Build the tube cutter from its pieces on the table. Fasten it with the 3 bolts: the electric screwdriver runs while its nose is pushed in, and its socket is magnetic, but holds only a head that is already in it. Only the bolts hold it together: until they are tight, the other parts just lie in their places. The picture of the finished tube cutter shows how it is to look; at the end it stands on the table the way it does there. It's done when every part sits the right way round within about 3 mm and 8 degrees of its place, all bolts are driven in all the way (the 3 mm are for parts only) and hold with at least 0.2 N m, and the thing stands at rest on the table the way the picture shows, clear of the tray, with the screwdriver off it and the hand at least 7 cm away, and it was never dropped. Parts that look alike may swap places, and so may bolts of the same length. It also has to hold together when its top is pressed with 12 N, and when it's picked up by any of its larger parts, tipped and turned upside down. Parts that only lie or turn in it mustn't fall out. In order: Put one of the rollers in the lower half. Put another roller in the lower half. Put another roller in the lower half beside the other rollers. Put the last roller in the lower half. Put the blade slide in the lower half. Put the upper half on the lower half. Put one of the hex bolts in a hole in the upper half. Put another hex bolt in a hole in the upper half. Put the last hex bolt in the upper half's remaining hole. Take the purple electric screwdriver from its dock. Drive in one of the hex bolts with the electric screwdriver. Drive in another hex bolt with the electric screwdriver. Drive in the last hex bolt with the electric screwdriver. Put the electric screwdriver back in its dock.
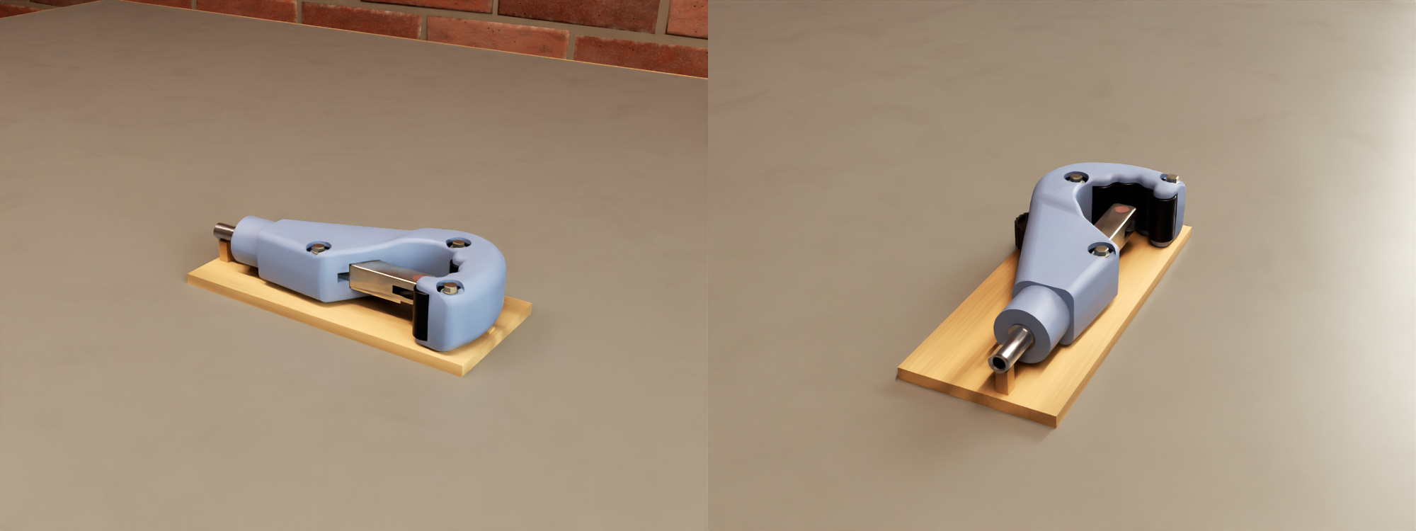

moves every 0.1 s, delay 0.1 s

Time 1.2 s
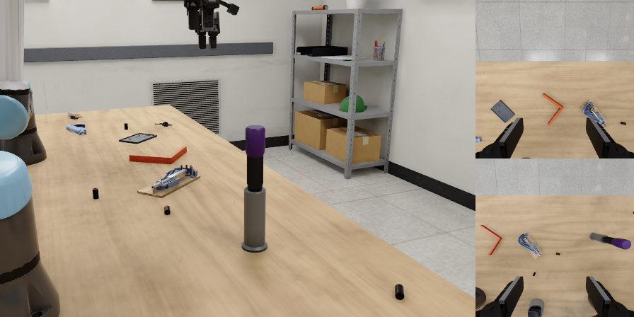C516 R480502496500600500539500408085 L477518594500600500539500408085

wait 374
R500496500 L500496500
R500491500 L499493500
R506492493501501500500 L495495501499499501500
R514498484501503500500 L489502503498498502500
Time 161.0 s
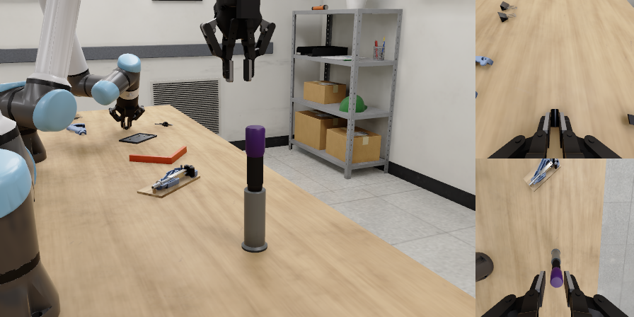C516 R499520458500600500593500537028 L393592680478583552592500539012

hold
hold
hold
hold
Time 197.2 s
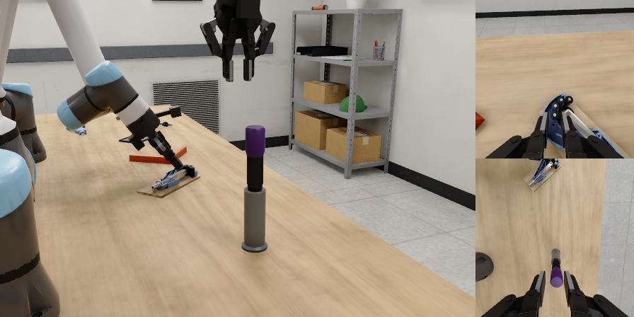C516 R499520458500600500593500537028 L459587540556581517530499405018

R497488510501500500500 L497482509
R495490520502501502500 L495478518
R492496534503504505500 L492480532500500502500
R489502544505506506500 L488487543499501503510
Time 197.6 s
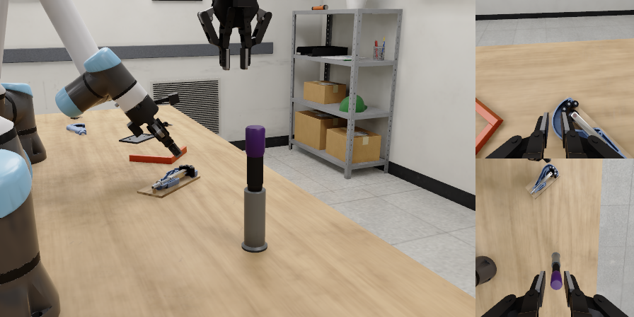C516 R497515465498600502593501536028 L458578546556581517530499405018

R488507548506507507500 L487494548499501503500
R487509549507508508500 L487499548500501503500
R488510547507508509500 L487500549500500503500
R489509546507507509500 L487499550500500503500
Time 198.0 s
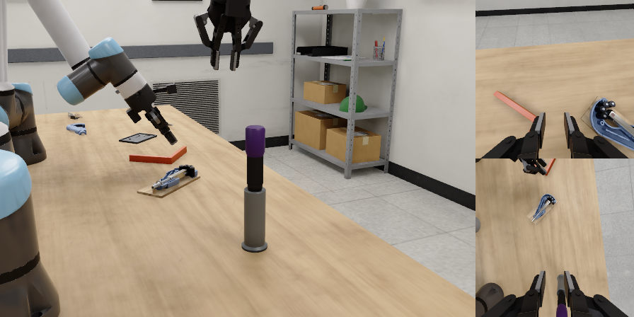C516 R492518486488599511596509525028 L452576567552584515528499404028

R490507547506507509500 L487500550500501503500
R490505550506507509500 L486500551500501503500
R489505551506507509500 L487500550500500503500
R488507551507507510500 L488499550500500503500
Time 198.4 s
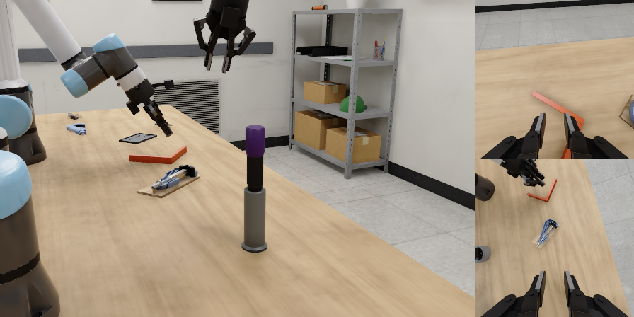C516 R487521507477595520597520516028 L446576589549586513527499404028

R488507549506507510500 L489499550500500503500
R488506547506507510500 L489499549500500503500
R488505548506507510500 L487500550500501503500
R489504546505507509500 L486501550500501503500
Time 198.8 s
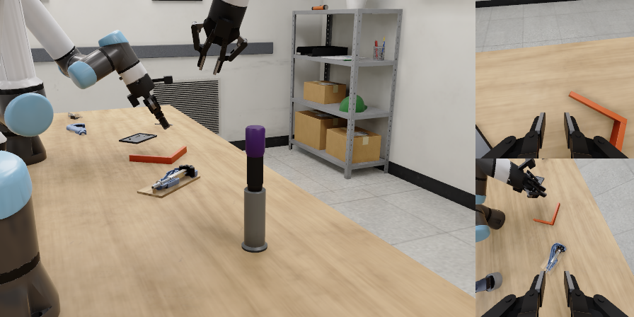C516 R481524528466589530594533509028 L440575611546588512526500403028

R490505540504506508500 L486500551500500503500
R492505531504504507500 L488499549500500503500
R494505521503503505500 L489500549500501503500
R497502511502502503500 L490501547500501503500
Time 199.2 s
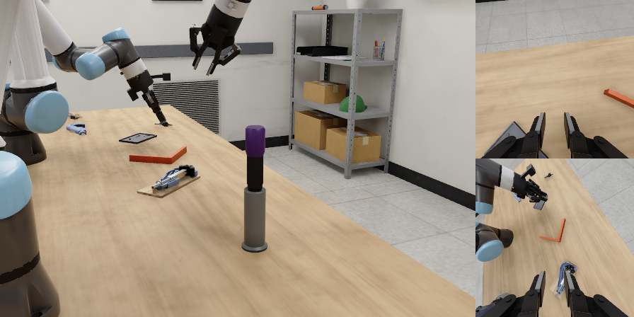C516 R477526545458583536590544503028 L435575633543590510524500403028

R499500505 L488500550500500503500
L487501551500500503500
L487501551501501503500
L488502550500501503500
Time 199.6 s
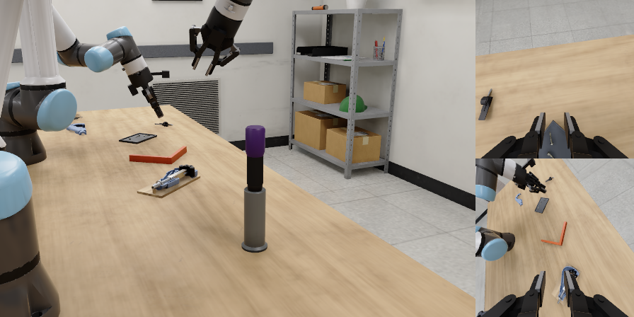C516 R477526547457582538589545503028 L429576656539592509523500403028

L488502550500500503500
L487503550500500503500
L486506548500501503500
L488511543
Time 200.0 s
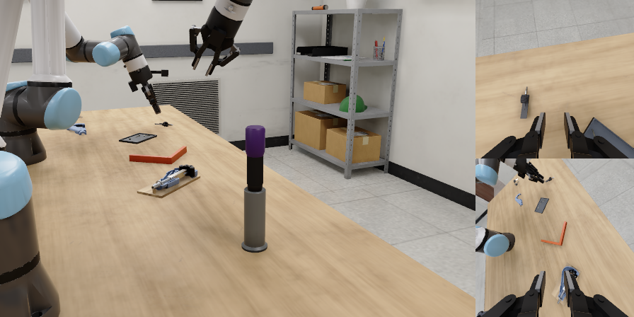C516 R477526546457582538589545503028 L423577678536593508521500402028

L491518534501500502500
L495521522
L499518511
L501513503
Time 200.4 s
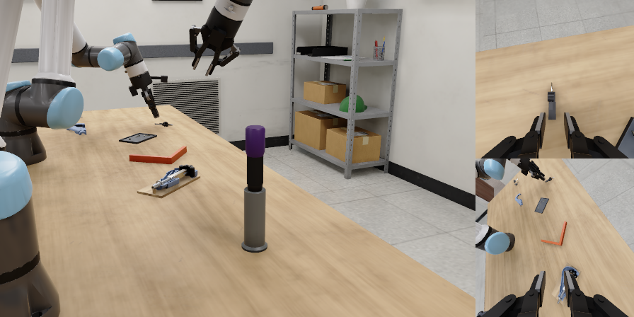C516 R477526546457582538589545503028 L420585691533594507521500402028

L501505500
L500502499500500500500
hold
hold
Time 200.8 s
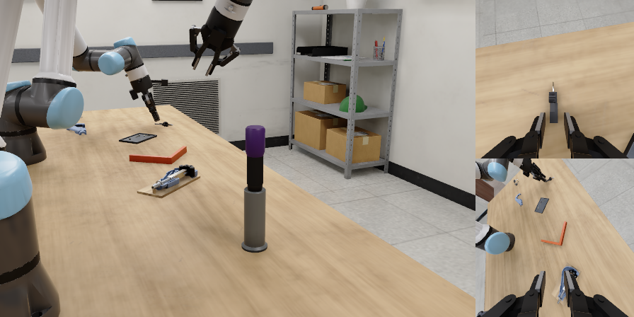C516 R477526547457582538589545503028 L420587691533594508521501402028

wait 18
L500502500
L500505501
L500509501
L500510501
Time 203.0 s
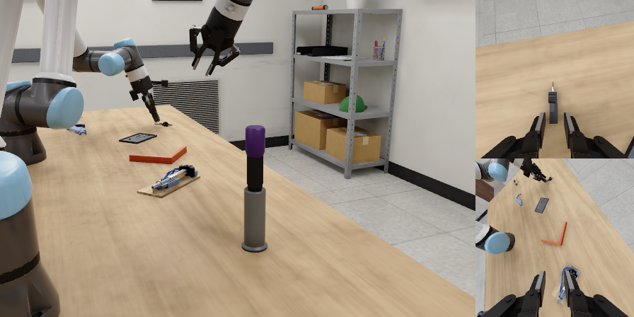C516 R477526546457582538589545503028 L420588691533594508521501402028

L500508501
L500506500
L501503500
hold
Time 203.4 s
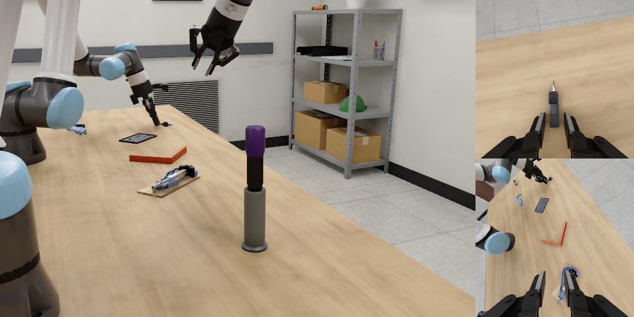C516 R477526546457582538589545503028 L420592692533594508521501402028

L500500500
L499500500500500500472
hold
hold
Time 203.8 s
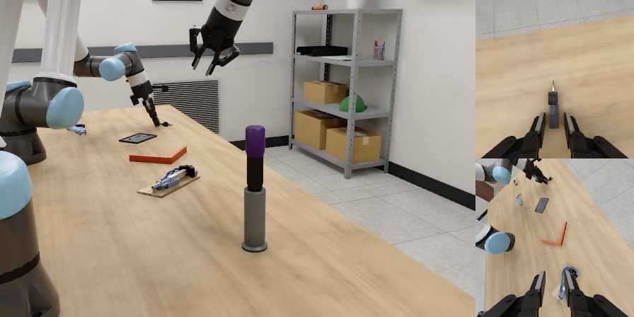C516 R477526546457582538589545503028 L420592692533594508521501402027

hold
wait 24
L500498500
L500493500
L501486499
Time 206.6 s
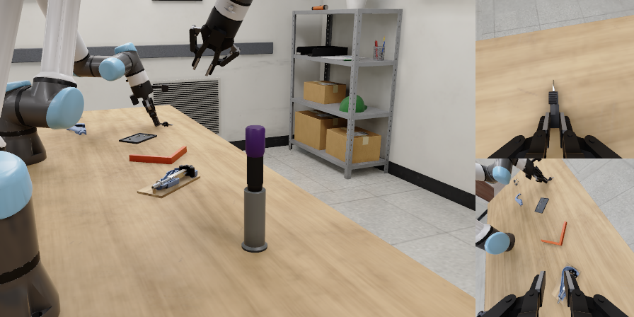C516 R477526546457582538589545503028 L420592692533594508521501402013

L502476498
L504469492500498498500
L509466481500495496500
L516467470499492493500
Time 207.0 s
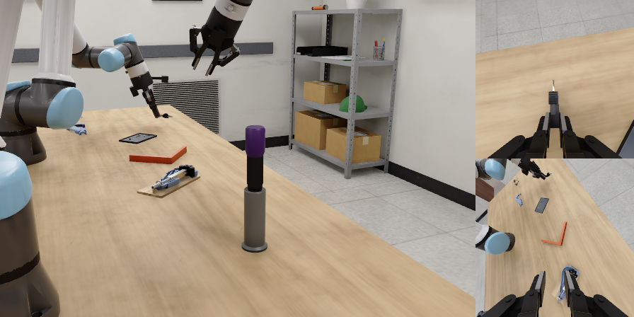C516 R477526546457582538589545503028 L421582690535593508522501402013

L521472463499491492500
L523479461498491491500
L526483458498490490500
L526486457497490490500
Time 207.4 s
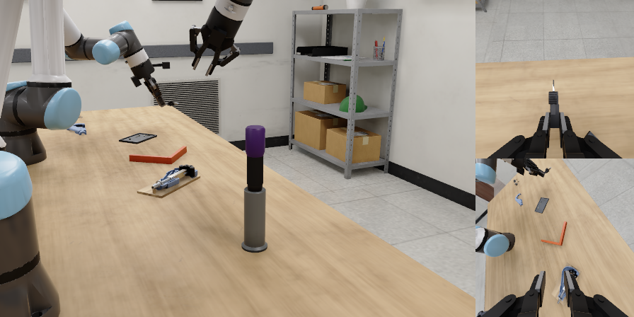C516 R477526547457582538589545503028 L429570675544589513535496406013

L525488455497491490500
L524490454497491490500
L523491453497491490500
L523492451497491489500
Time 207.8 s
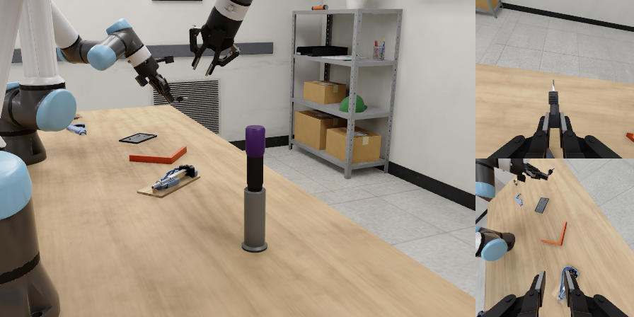C516 R477526546457582538589545503028 L441564655554582517548487413013

L521492452496492489500
L520492452496492489500
L520492453496492489500
L519492453496493489500
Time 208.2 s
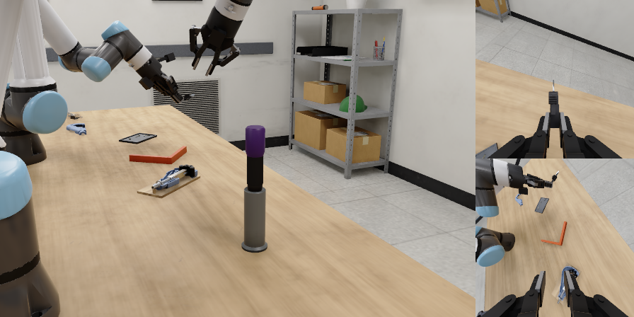C516 R477526546457582538589545503028 L450560634564574522556475421013

L518492451495493489500
L516492450495493489500
L513492449495493489500
L510491449495494489500
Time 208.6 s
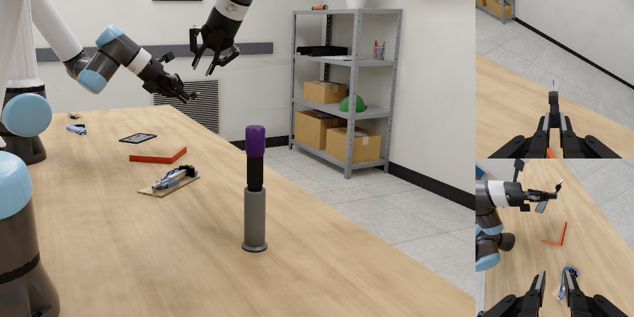C516 R477526546457582538589545503028 L458556612572564525560460431013

L509489448495494489500
L508488448495494489500
L507488449494495489500
L505488448494495488500
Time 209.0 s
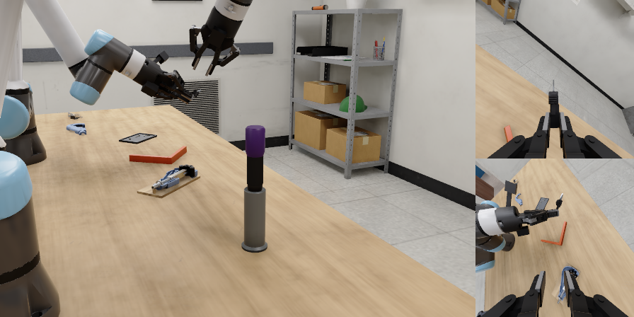C516 R477526546457582538589545503028 L462551589579554528559445440013

L504489448494495488500
L504489448494495489500
L504490448494495489500
L503491451495496489500
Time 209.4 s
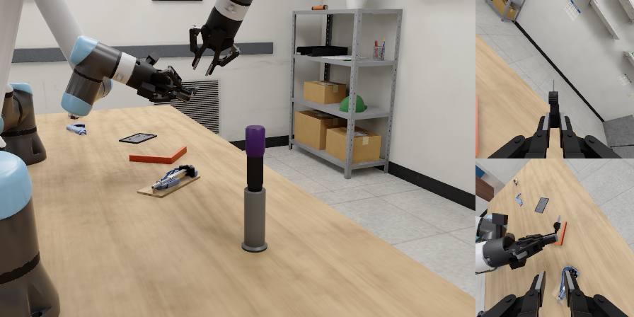C516 R477526546457582538589545503028 L464546565585542531552430451013

L502494458495497490500
L501497467496498492500
L502498480497499495500
L502498489498500497500
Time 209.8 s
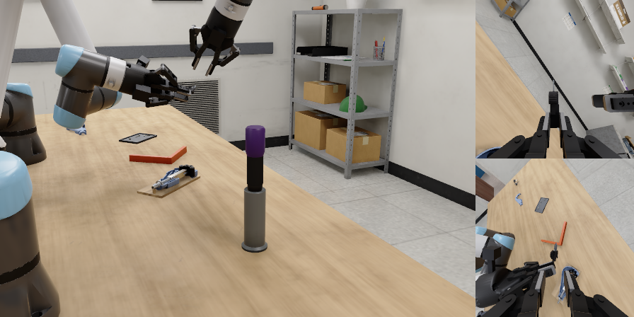C516 R477526547457582538589545503028 L464543547589532533544420460013

L501500496
hold
L501500500
hold
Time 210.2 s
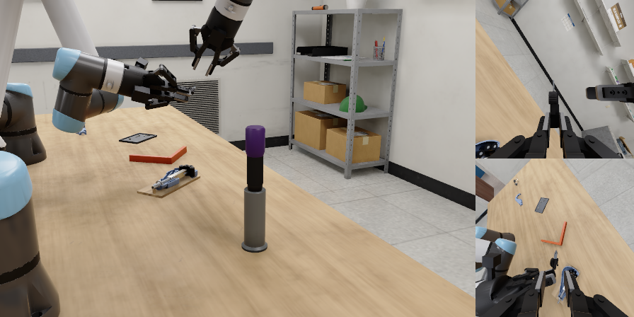C516 R477526546457582538589545503028 L465543544590530532542418461013

hold
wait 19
R500501500
R499503501
R497505502
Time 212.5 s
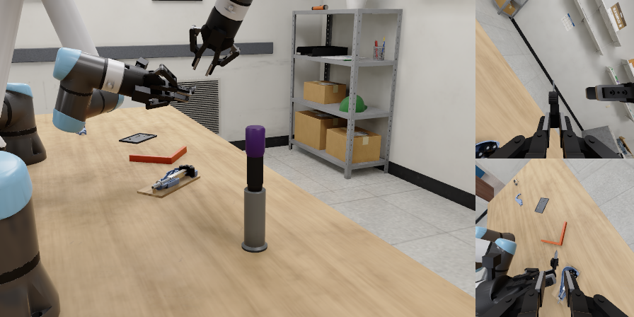C516 R477526546457582538589545503028 L465543544590530532542418461013

R495510503
R493514504500501500500
R492515504
R493513504
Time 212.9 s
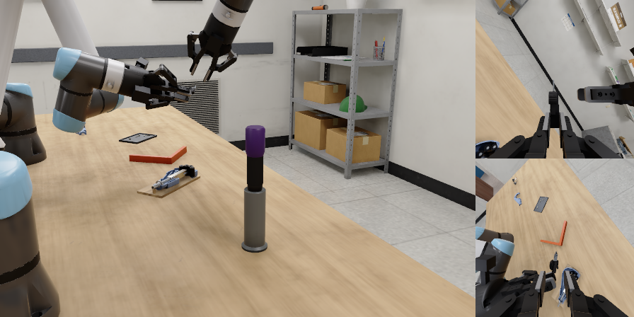C516 R475530548457582538589545502028 L465543544590530532542418461013

R493512503
R494510503
R495508505
R496508505
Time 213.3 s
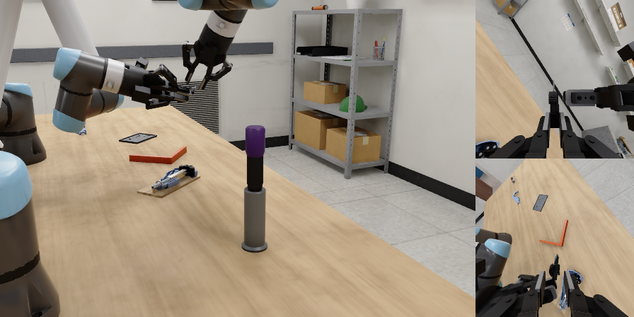C516 R472536549457582538589545502028 L465543544590530532542418461013

R497506504
R497505502
R498503501
hold
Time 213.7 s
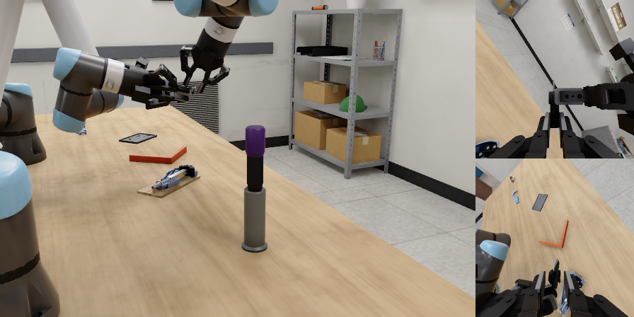C516 R470539551457582538589545502028 L465543544590530532542418461013

hold
R500500500500500500483
hold
hold
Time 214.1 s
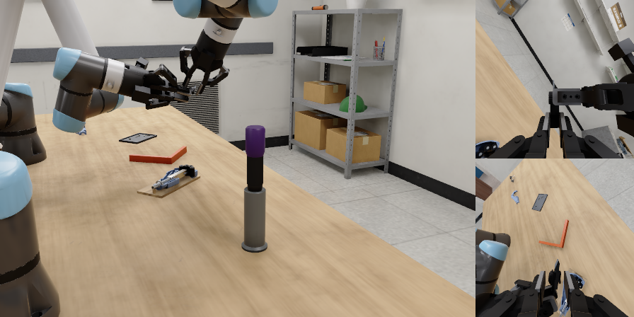C516 R470539551457582538589545502020 L465543544590530532542418461013

hold
hold
R500500500500500500492
hold
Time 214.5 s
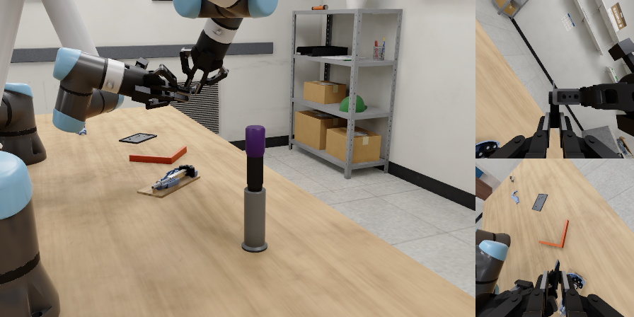C516 R470539551457582538589545502018 L465543544590530532542418461013

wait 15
L500500500500500500515
hold
hold
hold
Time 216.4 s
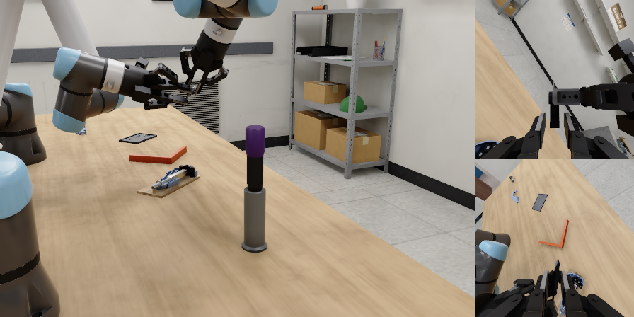C516 R470539551457582538589545502017 L465543544590530532542418461028

hold
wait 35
L497499499
L493497498
L484494496
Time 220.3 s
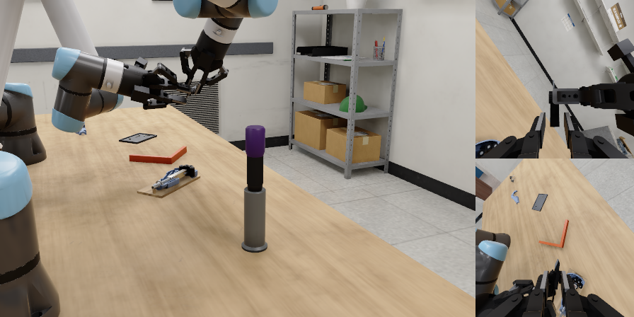C516 R470539551457582538589545502017 L464542543590530532542418461028

L475492494
L474490507499499501500
L481490530498499502500
L490491547495499504500
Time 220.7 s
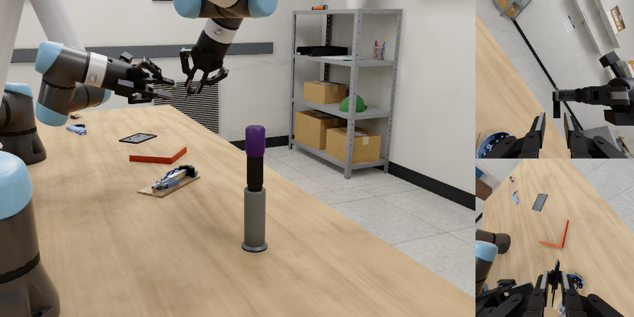C516 R470539551457582538589545502017 L454539545589531532542418462028

L496491554492498506531
R499502499 L498492553490497507500
R497506497498499498500 L499491550489496508500
R493514493496499495500 L498492549490496508500
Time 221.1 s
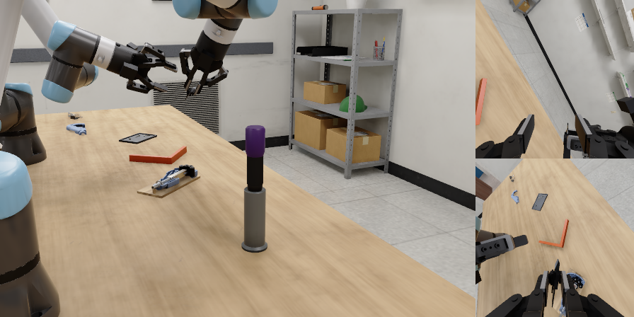C516 R470540551458582538589545502017 L453535568585542531550418474058

R489523489493499491500 L496494551490496508500
R485532486491499488500 L492496550490496508500
R481537484490498487500 L489497550490495508500
R481540482489498485500 L486497551491495508500
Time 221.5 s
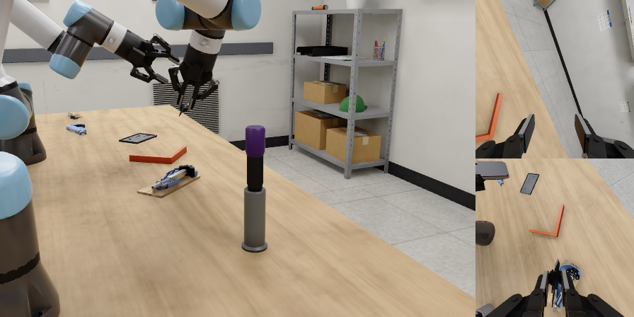C516 R464551546469591528595533500017 L451533590578556528560421489059

R482541482488498485500 L484498550491495508500
R483542483487498485500 L480500548491494508500
R484542483488498485500 L475503545491494508500
R487540486490499487500 L472503544491494508500
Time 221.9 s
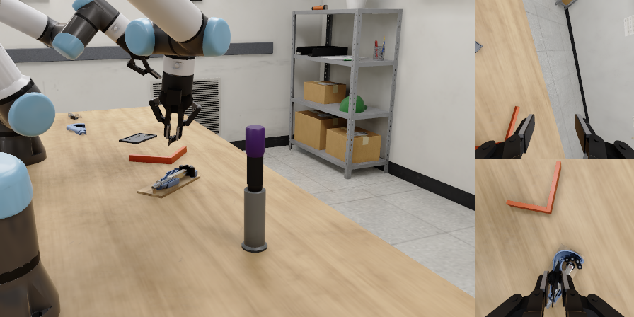C516 R457569538489599510599512499017 L443533612569568525569428505059

R490536490492499490500 L471504543492494508500
R494528494495499494500 L469507541492494509500
R498518498 L466510537492494509500
R500509500 L463512535492493509500
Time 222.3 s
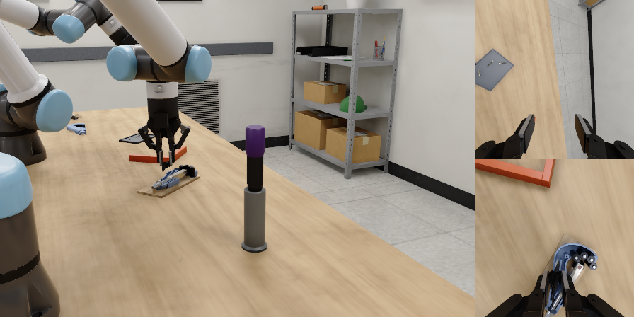C516 R453584534501600500600499500017 L429536631558579521576438520059

R500504500 L463513533493493509500
L462514531493493509500
L460514530493493509500
L459515526493493509500
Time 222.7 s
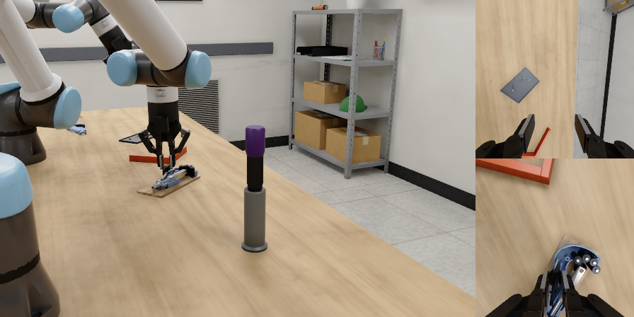C516 R453585534501600500600499500017 L412541645547587516580451534059

L457517523494493510500
L456518521494493510500
L454517521494492510500
L454516521494492511500
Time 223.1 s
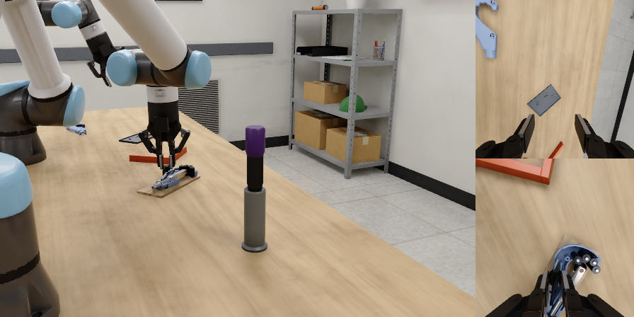C516 R453585534501600500600499500017 L393548655534593512581465547059

L455515521494492511500
L456515521495493510500
L456517520496493510500
L456517521496492511500
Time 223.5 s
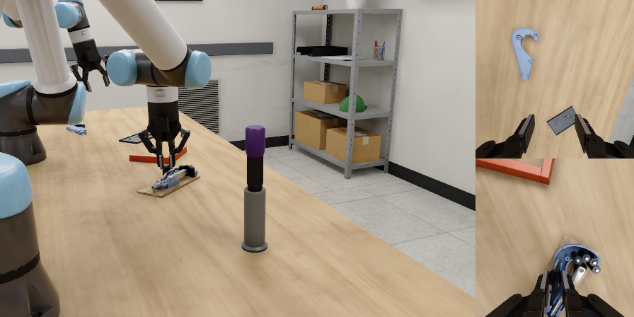C516 R453585534501600500600499500017 L373555664520598506579480559059

L456515522496492511500
L460514520497493510500
L466514517498494509500
L475512512498496507500
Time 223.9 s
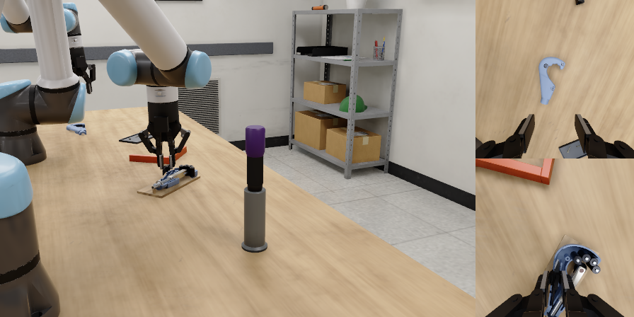C516 R453585534501600500600499500017 L354562673506600501573495568059

L485508508499497505500
L492504504
L497502502
hold
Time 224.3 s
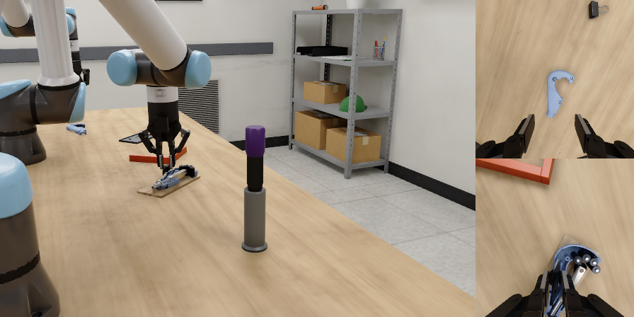C516 R453585534501600500600499500017 L348565676501600500571500571059

L501500500500500501500
hold
L500500500
hold
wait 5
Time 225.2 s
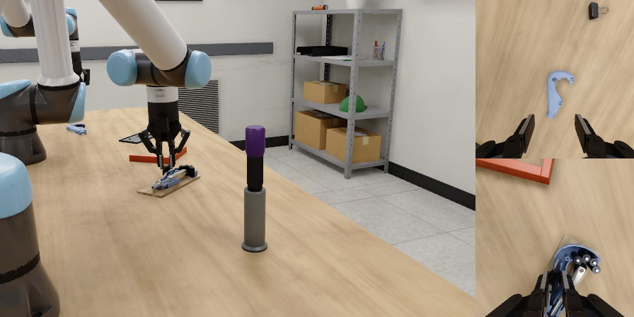C516 R453585534501600500600499500017 L348565676500600500571500571059

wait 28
R499501501
R499502501
R499502501
R499502500
R500502500
